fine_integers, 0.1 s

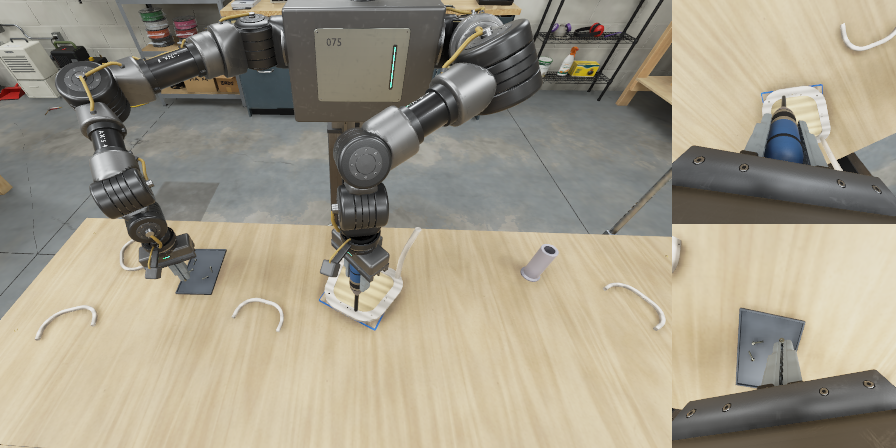R 491 -447 43, 0 0 -100, 44 -90 0, 2. L 565 2 170, 0 0 -100, -75 -66 0, 35. Base. Camera 910 -15 713, -67 -5 -74, -5 100 -2
49091,-44725,4341,-30577,-7120,49,158,56453,199,16979,-28623,12933,9,3472,0,0,0

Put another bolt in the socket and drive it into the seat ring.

49158,-44739,4292,-30572,-7121,60,21,56375,184,16468,-28709,12997,16,0,0,0,1
